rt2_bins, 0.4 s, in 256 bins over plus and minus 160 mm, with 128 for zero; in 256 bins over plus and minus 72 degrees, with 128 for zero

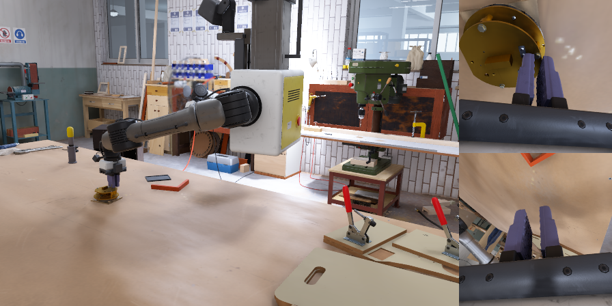R 489 -324 265, -7 59 -80, -34 -77 -54, 14. L 630 92 61, 1 0 -100, -34 -94 0, 8. Base. Camera -440 1363 557, 39 -90 -22, -92 -40 1

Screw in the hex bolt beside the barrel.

0 128 128 128 128 128 128 218 128 126 129 128 129 141 230 128 128 128
